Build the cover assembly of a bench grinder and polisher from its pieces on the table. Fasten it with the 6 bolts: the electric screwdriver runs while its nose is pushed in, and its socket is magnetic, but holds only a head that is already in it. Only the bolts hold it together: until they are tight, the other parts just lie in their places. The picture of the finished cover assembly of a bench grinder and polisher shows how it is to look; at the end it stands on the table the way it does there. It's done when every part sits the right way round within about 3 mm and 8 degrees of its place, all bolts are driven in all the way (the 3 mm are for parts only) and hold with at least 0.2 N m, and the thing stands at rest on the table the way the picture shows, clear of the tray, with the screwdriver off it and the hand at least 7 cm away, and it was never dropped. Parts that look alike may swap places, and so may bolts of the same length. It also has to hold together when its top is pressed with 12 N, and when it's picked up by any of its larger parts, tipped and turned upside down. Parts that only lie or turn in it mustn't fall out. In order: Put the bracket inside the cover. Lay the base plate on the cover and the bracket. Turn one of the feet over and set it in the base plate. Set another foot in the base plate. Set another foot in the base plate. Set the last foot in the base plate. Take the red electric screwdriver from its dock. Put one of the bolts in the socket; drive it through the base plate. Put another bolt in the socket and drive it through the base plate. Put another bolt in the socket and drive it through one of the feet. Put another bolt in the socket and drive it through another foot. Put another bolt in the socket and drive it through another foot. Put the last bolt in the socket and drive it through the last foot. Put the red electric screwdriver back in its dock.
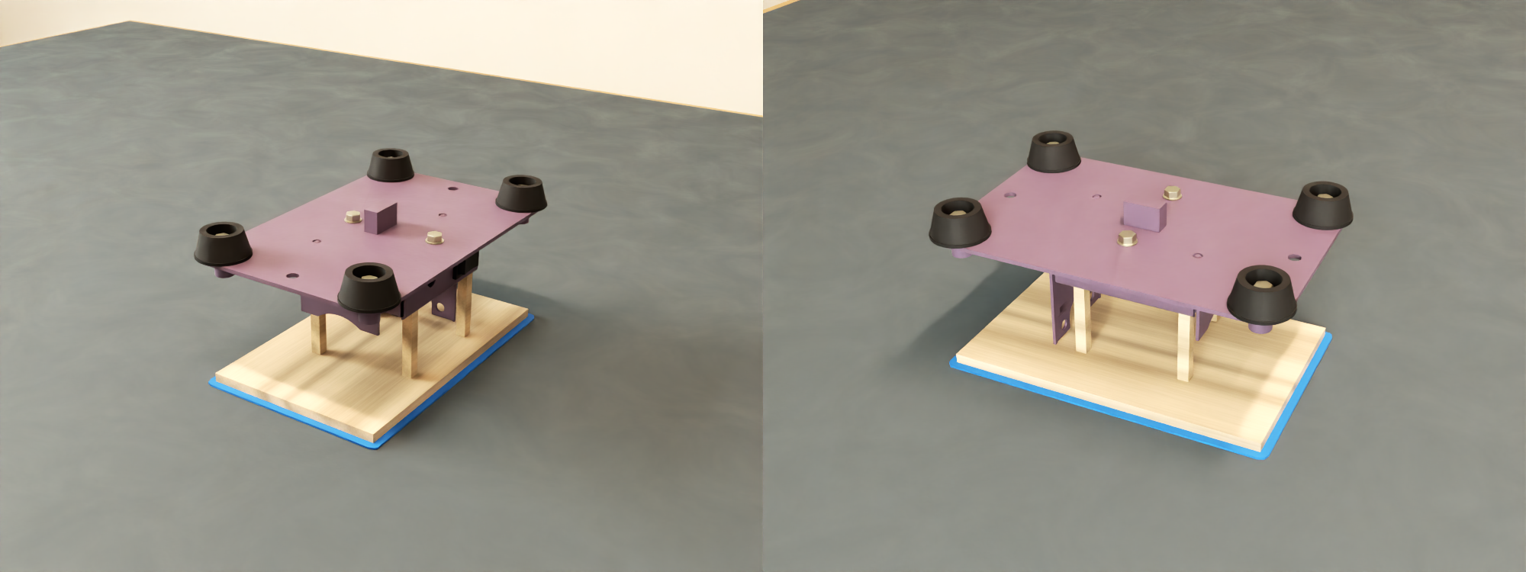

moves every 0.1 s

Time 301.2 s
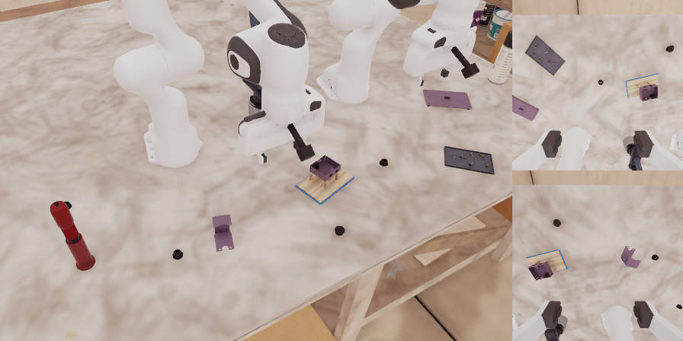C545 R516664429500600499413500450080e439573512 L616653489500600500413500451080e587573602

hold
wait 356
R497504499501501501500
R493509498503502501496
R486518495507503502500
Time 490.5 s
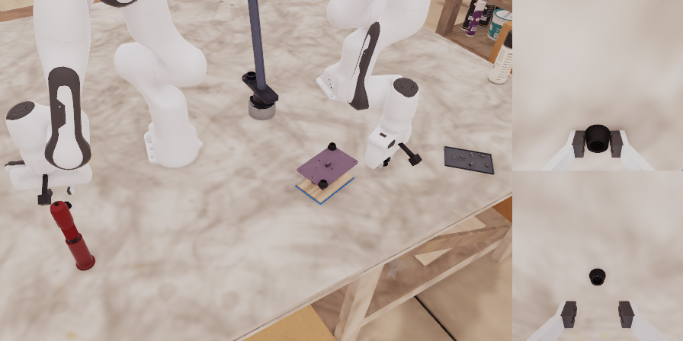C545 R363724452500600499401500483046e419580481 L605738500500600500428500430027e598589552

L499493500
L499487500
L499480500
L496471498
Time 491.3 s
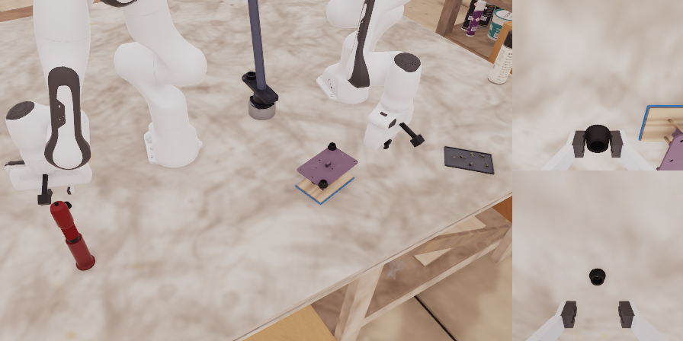C545 R363724452501600499401500484046e419580481 L600715498500600499428500430027e594578572

L475470486
L472481484
L469491482
L465503481
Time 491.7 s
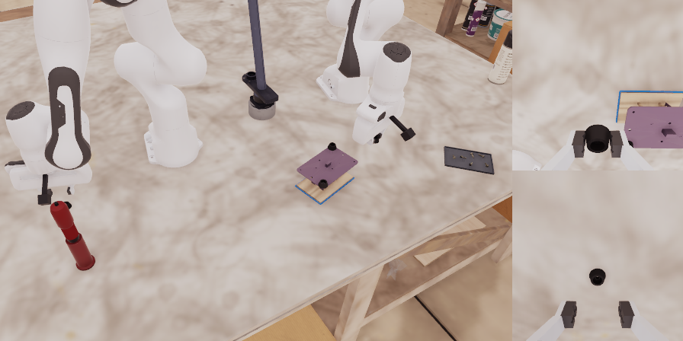C545 R363724452500600499401500483046e419580481 L588706491500600500428500430027e591576576

L465510480500500500500
L473515484
L483516489
L492516495
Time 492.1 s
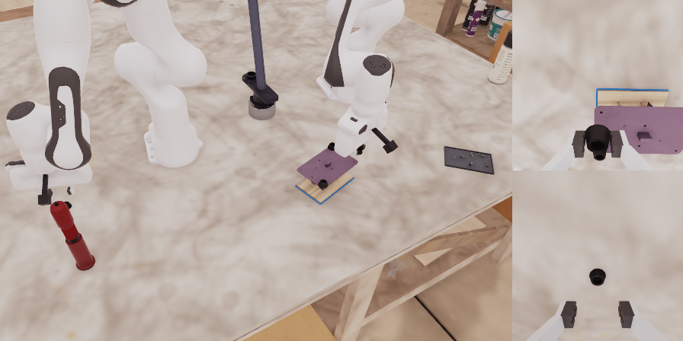C545 R363724452500600499401500483046e419580481 L576712484501600501429501430027e589580566

L498514499
L501510501
L501507501
hold
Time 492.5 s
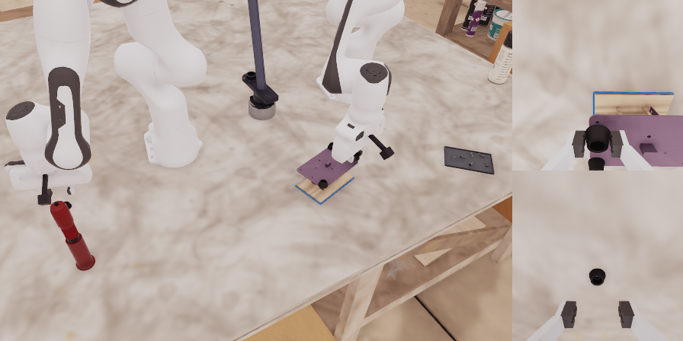C545 R363724452500600499401500483046e419580481 L575716483500600500428500430027e589582562

hold
hold
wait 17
L500501500
L500503500
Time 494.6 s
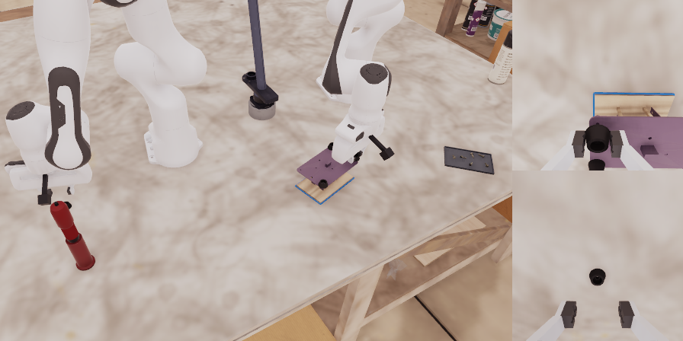C545 R363724452500600499401500483046e419580481 L576717483500600500428500430027e589582562

L500506500
L500507500
L500506500
L500504500
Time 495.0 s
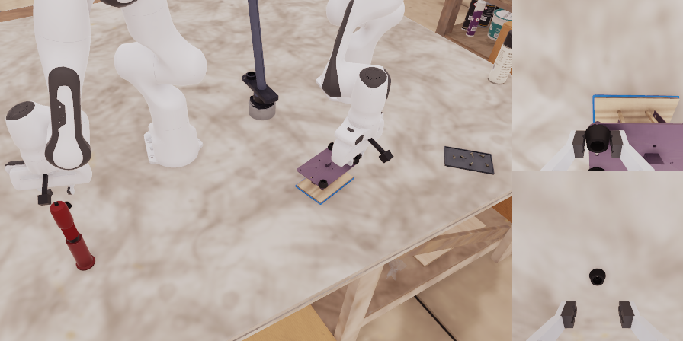C545 R363724452500600499401500483046e419580481 L576719483500600500428500430027e589583560

L500503500
hold
hold
L500500500500500499514
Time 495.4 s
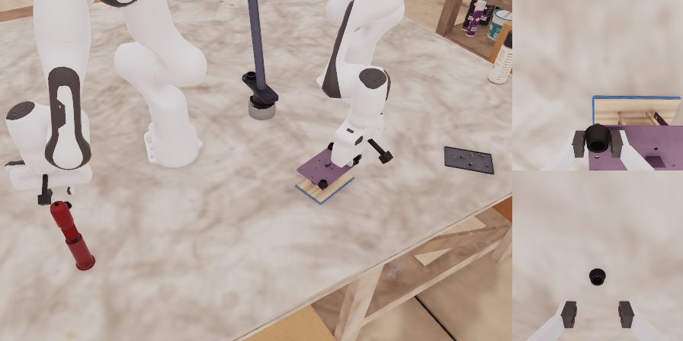C545 R363724452500600499401500483046e419580481 L576720483500600500428500430027e589584559

L500500500500500499511
hold
hold
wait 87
R500501500
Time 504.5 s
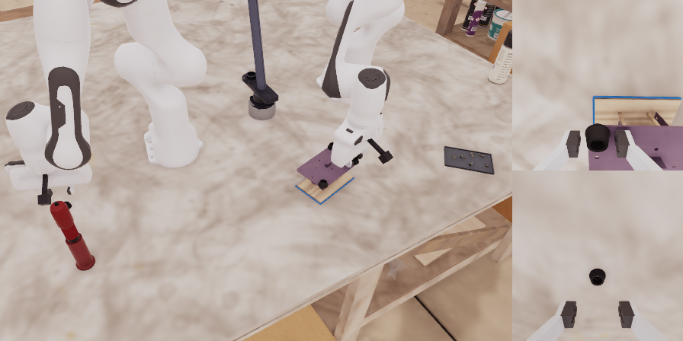C545 R363724452500600499401500483046e419580481 L576720483501600500428501430038e588584559

R500504500
R500509500
R500515500
R500520500
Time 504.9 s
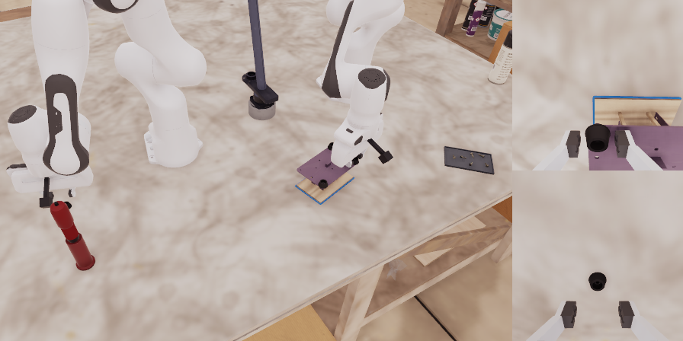C545 R363728452500600499401500483046e417583476 L576720483501600500428501430038e588584559

R500521500
R500518500500499501500
R500513500
R500509500500500500500
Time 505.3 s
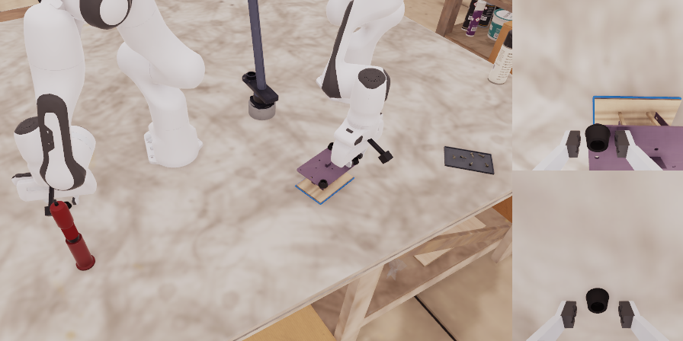C545 R363736452500600500402500482046e412588470 L576720483501600500428501430038e588584559

R499506500
R500503500
hold
R500500499500500500468
